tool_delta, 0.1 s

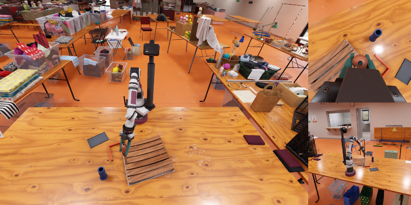R -151 796 505, -19 91 -37, -90 0 44, 34. Camera 979, 3 62 78, 100 -5 0

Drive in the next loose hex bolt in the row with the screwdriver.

R498500503500500500466
